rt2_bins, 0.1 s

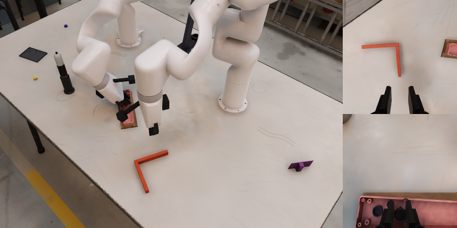R 390 6 54, -47 21 -86, 59 80 -12, 18. L 490 271 190, 0 0 -100, -50 -87 0, 28. Camera 933 750 1001, -49 -43 -76, -67 74 1

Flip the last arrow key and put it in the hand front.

0 129 128 125 128 128 128 230 128 128 128 128 128 128 176
